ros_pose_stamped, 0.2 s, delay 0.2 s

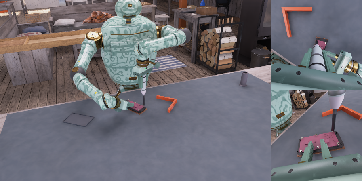R 513 -85 797, -54 68 -50, 78 62 1, 23. L 530 -4 919, -1 -1 -100, 62 -79 1, 31. Base. Camera 1671 -248 1503, -87 15 -47, 20 98 -5
right_pose: {position: {x: 0.5130, y: -0.0846, z: 0.7968}, orientation: {x: -0.374, y: -0.781, z: -0.219, w: 0.450}}
right_gripper: {position: 0.0231}
left_pose: {position: {x: 0.5302, y: -0.0038, z: 0.9194}, orientation: {x: 0.945, y: 0.326, z: -0.007, w: 0.005}}
left_gripper: {position: 0.0314}
base: {forward: 0.0000, left: 0.0000, turn_left: 0.000}

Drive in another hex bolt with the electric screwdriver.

right_pose: {position: {x: 0.5132, y: -0.0846, z: 0.7966}, orientation: {x: -0.374, y: -0.781, z: -0.219, w: 0.450}}
left_pose: {position: {x: 0.5290, y: -0.0072, z: 0.9170}, orientation: {x: 0.945, y: 0.326, z: -0.002, w: 0.000}}
left_gripper: {position: 0.0214}
base: {forward: 0.0000, left: 0.0001, turn_left: 0.000}
